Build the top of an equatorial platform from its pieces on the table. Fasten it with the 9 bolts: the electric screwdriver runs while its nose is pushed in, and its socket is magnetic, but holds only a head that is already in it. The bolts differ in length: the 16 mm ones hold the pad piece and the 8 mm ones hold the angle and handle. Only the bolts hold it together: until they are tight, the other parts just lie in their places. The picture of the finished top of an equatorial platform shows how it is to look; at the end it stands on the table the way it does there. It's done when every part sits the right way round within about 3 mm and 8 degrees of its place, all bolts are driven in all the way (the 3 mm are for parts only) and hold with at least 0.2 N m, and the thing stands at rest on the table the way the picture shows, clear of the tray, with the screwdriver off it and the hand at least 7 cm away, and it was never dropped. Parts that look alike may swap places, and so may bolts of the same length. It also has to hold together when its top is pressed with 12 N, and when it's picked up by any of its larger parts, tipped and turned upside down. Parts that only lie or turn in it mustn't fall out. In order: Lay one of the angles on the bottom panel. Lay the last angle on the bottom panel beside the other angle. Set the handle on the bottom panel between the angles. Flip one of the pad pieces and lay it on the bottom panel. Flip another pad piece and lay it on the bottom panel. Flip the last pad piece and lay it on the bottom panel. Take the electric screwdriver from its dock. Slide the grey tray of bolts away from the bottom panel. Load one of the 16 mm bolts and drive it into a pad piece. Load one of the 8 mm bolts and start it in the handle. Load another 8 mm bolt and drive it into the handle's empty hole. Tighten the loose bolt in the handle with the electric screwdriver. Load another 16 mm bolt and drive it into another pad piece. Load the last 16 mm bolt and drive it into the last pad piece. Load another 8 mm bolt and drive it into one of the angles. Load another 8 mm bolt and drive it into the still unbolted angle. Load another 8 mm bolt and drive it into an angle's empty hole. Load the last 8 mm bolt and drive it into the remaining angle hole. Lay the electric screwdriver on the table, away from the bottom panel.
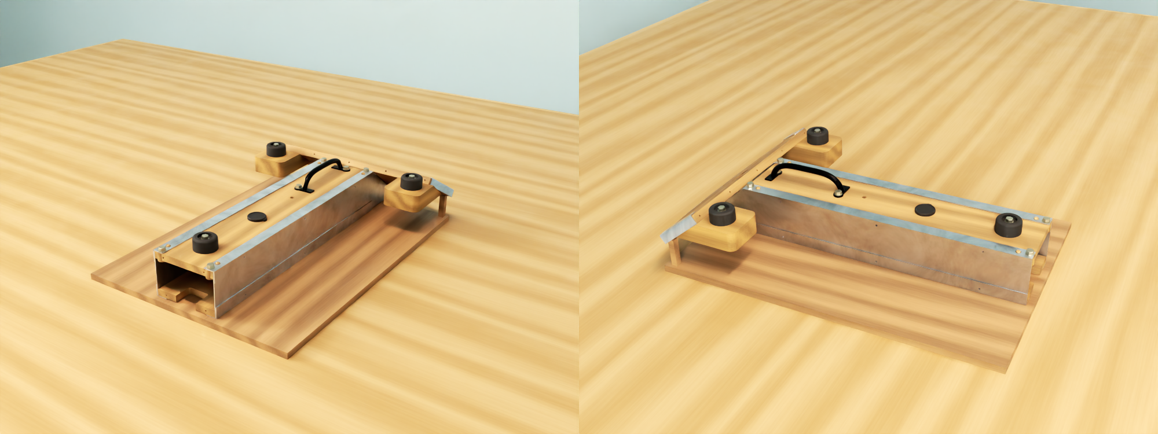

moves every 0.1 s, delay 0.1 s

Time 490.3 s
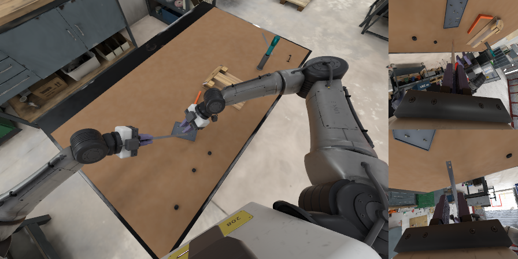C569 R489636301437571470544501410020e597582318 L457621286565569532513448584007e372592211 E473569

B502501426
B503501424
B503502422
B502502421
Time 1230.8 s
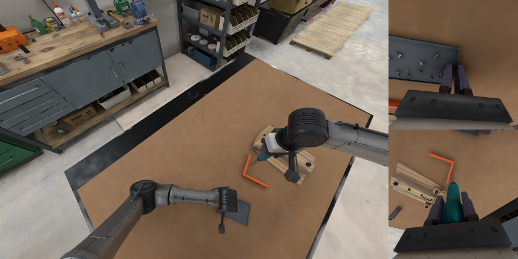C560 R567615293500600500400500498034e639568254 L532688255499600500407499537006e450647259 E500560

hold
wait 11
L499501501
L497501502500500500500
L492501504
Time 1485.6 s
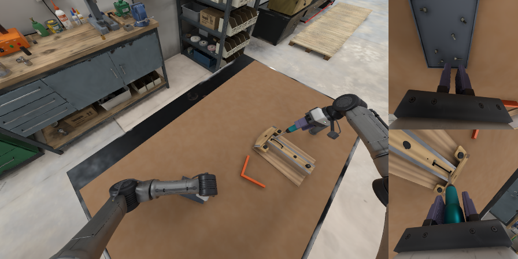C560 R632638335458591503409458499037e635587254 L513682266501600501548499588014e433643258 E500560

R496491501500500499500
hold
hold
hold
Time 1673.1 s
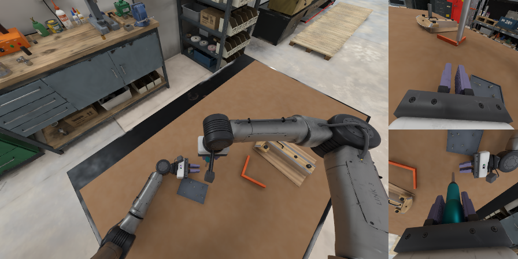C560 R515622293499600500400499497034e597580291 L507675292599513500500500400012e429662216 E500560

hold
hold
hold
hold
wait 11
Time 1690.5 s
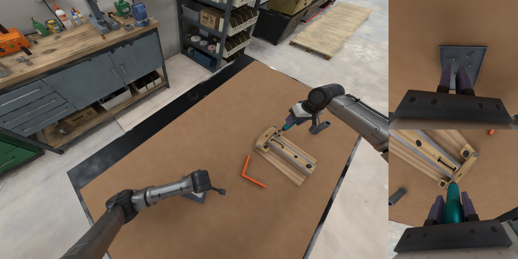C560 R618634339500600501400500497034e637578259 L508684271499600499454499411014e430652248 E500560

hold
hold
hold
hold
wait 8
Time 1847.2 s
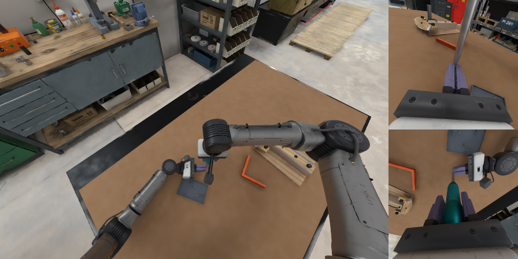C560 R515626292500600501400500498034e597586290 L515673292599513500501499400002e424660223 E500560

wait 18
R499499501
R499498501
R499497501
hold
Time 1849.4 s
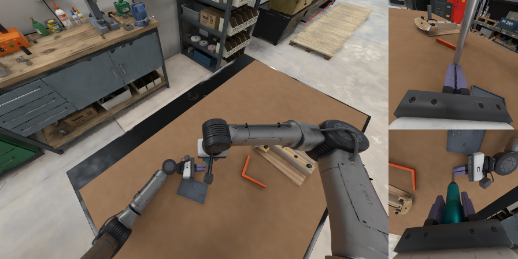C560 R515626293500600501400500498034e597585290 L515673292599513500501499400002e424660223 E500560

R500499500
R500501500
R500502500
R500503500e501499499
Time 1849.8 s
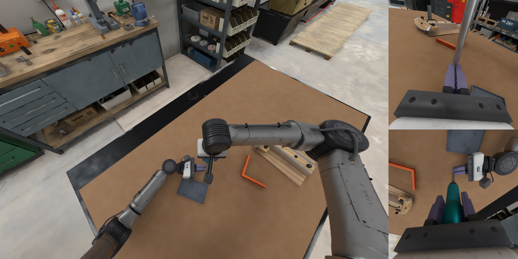C560 R515626293500600501400500498034e597585290 L515673292599513500501499400002e424660223 E500560

R500504500
R500504500
R500505500
hold
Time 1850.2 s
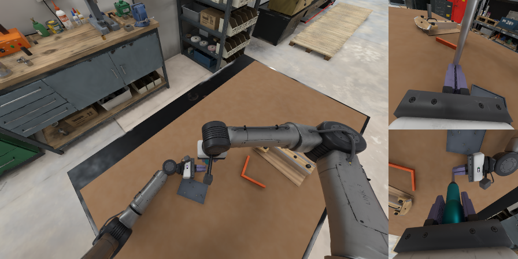C560 R515626291500600501400500499034e597584287 L515672291599514499499499400002e424657223 E500560

hold
R500502501
hold
hold
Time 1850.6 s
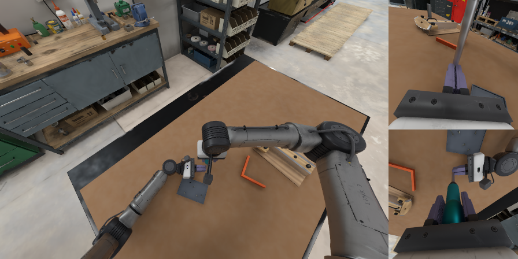C560 R515626291500600500400500499034e597585287 L515672291599514499499499400001e424657223 E500560

R500501500
R500498500
R500497500
R500498500
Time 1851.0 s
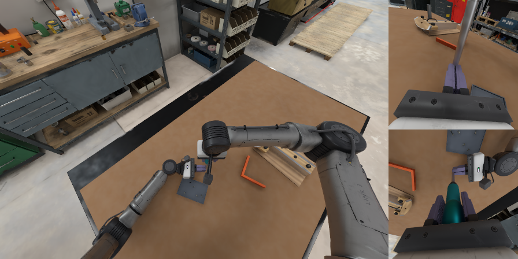C560 R515625291500600501400500499034e597584287 L515671291599513499499499400001e424657223 E500560

hold
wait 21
L500500500500500500515
L500500500500500500511
hold
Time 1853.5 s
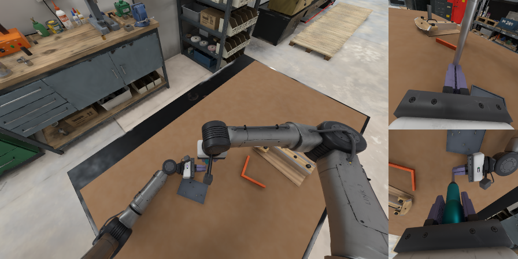C560 R515625291500600501400500499034e597584287 L515671291599513499499499400001e424657223 E500560

hold
hold
hold
hold
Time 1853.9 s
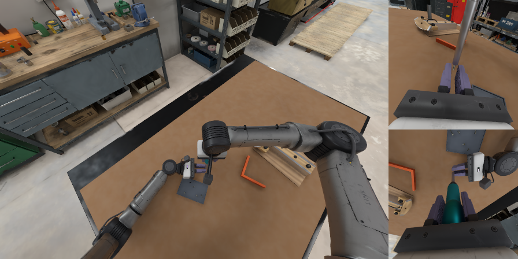C560 R515625291500600501400500499034e597584287 L515671291599513499499499400012e424657223 E500560

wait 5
R500498500 L499500500
R500497500 L496501500
R500493501 L492501500
R500489500 L488502500
R500486500 L486503500
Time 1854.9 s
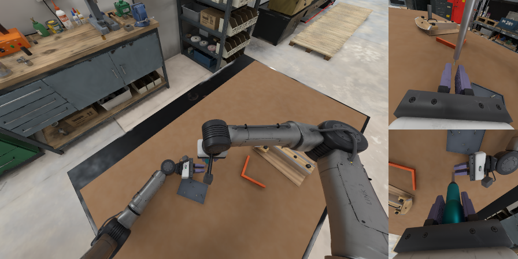C560 R515623291500600501400500499034e597583287 L513672291599513499499499400012e423657223 E500560

R500486500 L486504499
R500488500 L489504499
R500492500 L493502500
R501495501 L497501500
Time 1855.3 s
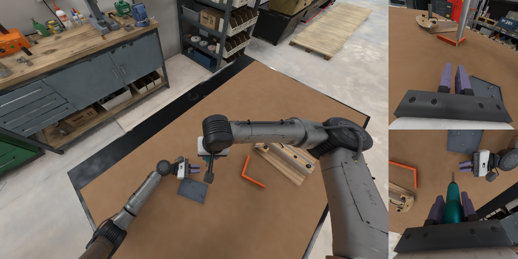C560 R515618291500600501400500499034e597580288 L508673291599513499499499400012e420657221 E500560

L499500500
hold
hold
hold
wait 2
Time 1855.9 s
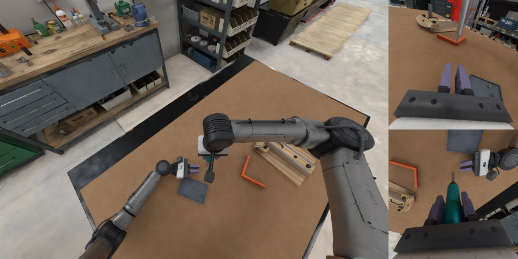C560 R515618291500600501400500499034e597580288 L507673291599513499499499400012e419657221 E500560

hold
hold
hold
hold
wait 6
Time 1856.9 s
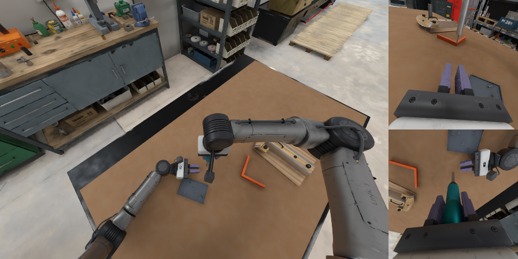C560 R515618291500600501400500499034e597580288 L507673291599513499499499400012e419657221 E500560

hold
hold
hold
hold
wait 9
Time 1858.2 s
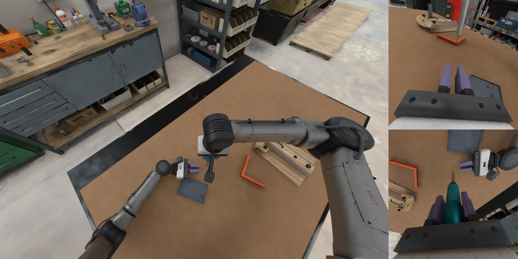C560 R515618291500600501400500499034e597580288 L507673291599513499499499400012e419657221 E500560

hold
hold
hold
hold
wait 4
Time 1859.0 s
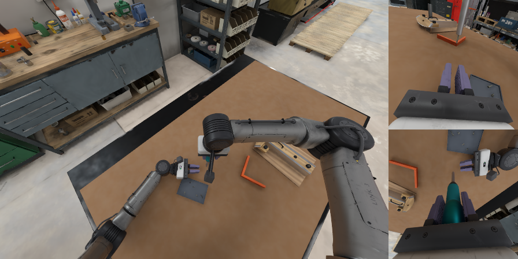C560 R515618291500600501400500499034e597580288 L507673291599513499499499400012e419657221 E500560

hold
hold
hold
hold
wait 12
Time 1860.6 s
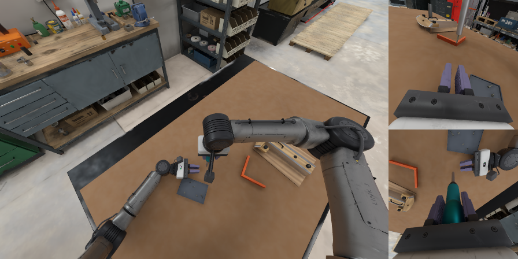C560 R515618291500600501400500499034e597580288 L507673291599513499499499400012e419657221 E500560

hold
hold
hold
hold
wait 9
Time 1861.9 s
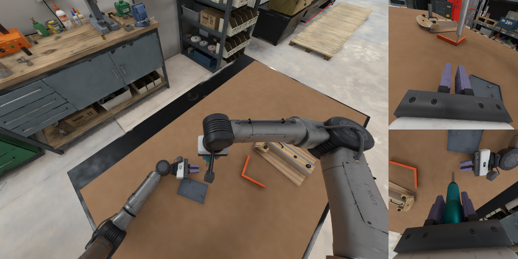C560 R515618291500600501400500499034e597580288 L507673291599513499499499400012e419657221 E500560

hold
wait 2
R504499502 L502499500501501500500
R508500505 L506498498504504501505
R514500508 L512496494507507502500
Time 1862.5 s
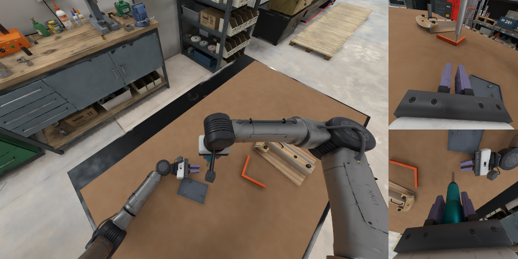C560 R516618292500600501400500499034e598580288 L508673290599513498498501400012e419657221 E500560

R521499511 L517493490511510503500
R530499514 L522491487514513503500
R537500516 L525490484517516504497
R539501517 L527489481520519505500
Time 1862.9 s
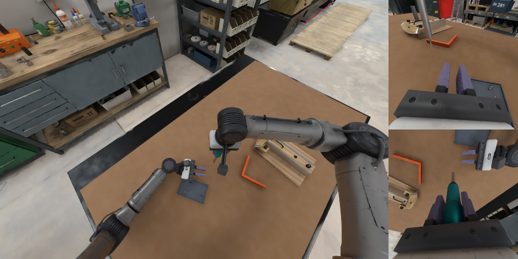C560 R527618297500600501400500499034e606580283 L516670285597520484480518404017e421656226 E500560

R539501517 L525490479522520505500
R540501519e529494479 L521493479521520505507
R542500520 L518495480520520505500
R542499522 L515497481521520505500
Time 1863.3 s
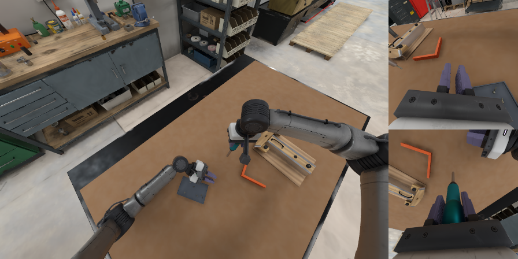C560 R545619305500600501400500499034e619578274 L526666276587535465452544424014e425654235 E500560

R541500522 L511499481522521505500
R539502520 L507501481521521505500
R538502518 L504501483520520504500
R540501518 L502502484520520505500
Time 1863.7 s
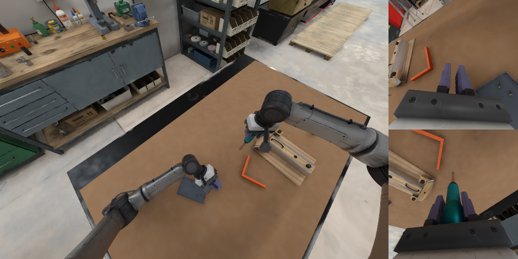C560 R562622316500600501400500498034e628580269 L531668269571554456430559460014e429653244 E500560

R541501518 L500504485520521505500
R540501519501500500500 L498506488520522505500
R539500519e509495490 L496506489520521506500
R540500519500500500500 L493507491519521506500e504489519
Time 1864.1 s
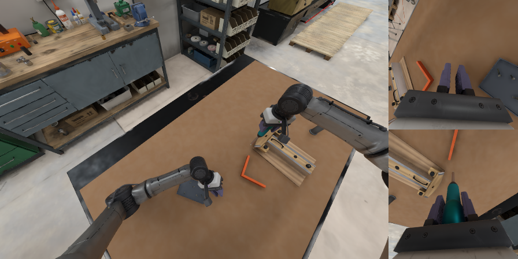C560 R579623325500600501400500498034e634579263 L531670262552573456419559503014e431650252 E500560

R542499520 L491507493519522506500
R541499520 L488508496520523507500
R541501518 L485510498520524508500
R541500519 L484508501519523508500
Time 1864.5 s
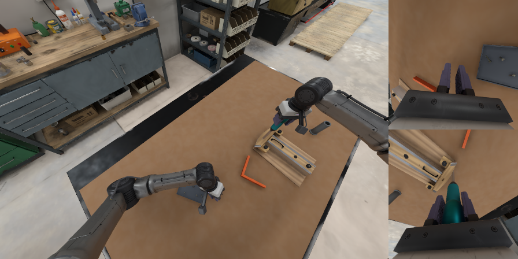C560 R597623334499600501400499498034e636577260 L526674259529590467422543547014e432644260 E500560

R542500522 L484507504519522508500
R540502524 L482507506518522509500
R538503523 L482508507517521509500
R535504520 L485510506514517507500
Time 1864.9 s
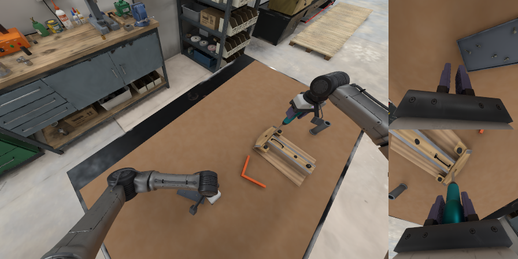C560 R616624343499600501400499498034e635577262 L518678261509599488441515579014e432638267 E500560

R533504517 L489511505510512505500
R529507515 L493511504506508504500
R524509513 L496511503503505503500
R515510509 L499508502
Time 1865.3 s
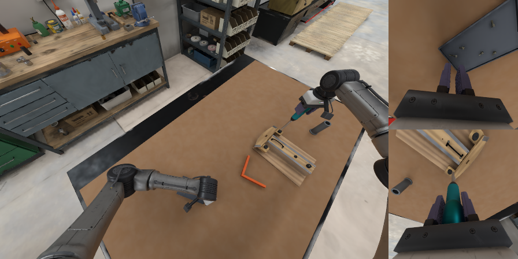C560 R630627351500600501400500498034e630578267 L514683263500600500455500589014e432635270 E500560

R508509504 L499505501
R503507502
R501505501
hold
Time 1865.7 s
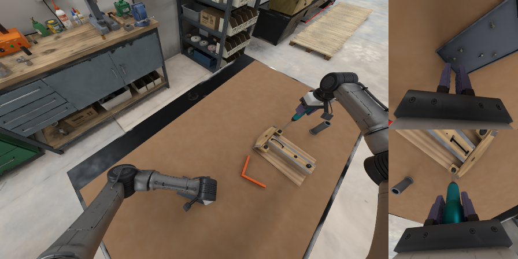C560 R633630352500600501400500498034e627580270 L513685263499600501455499589014e432635270 E500560

hold
hold
hold
hold
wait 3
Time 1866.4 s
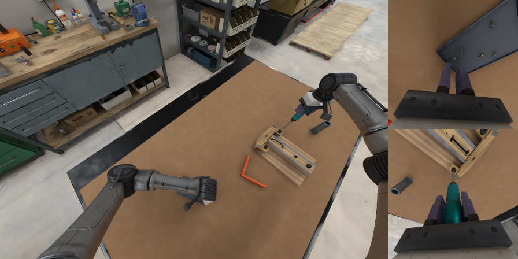C560 R633631352500600501400500498034e627580270 L513684263500600501455499589014e432635270 E500560

hold
hold
hold
hold
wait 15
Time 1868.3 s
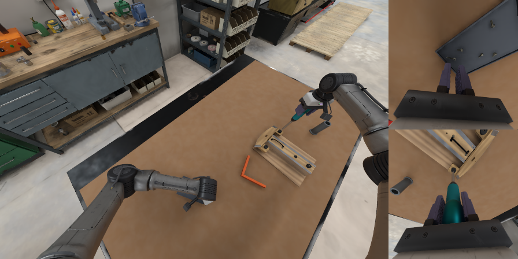C560 R633631352500600501400500498034e627580270 L513684263500600501455499589014e432635270 E500560

hold
hold
hold
hold
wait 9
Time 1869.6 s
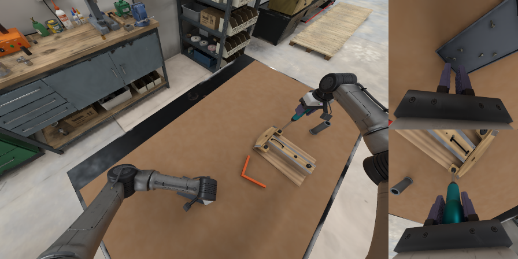C560 R633631352500600501400500498034e627580270 L513684263500600501455499589014e432635270 E500560

hold
hold
hold
hold
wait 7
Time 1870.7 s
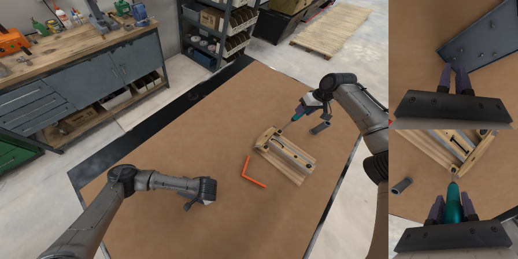C560 R633631352500600501400500498034e627580270 L513684263500600501455499589014e432635270 E500560

hold
hold
hold
hold
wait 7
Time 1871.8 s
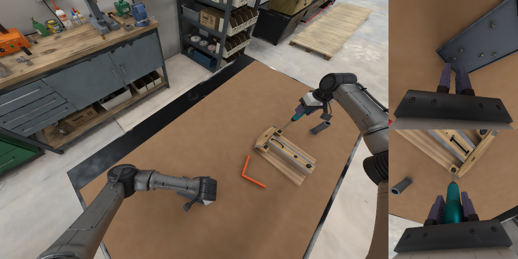C560 R633631352500600501400500498034e627580270 L513684263500600501455499589014e432635270 E500560

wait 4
R500500500
R499502500
R498503500
R499504500
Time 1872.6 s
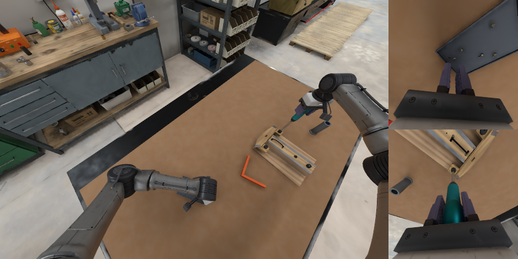C560 R633632352500600501400500498034e627581270 L513684263500600501455499589014e432635270 E500560

R500504500
R500503500
R500503500
hold
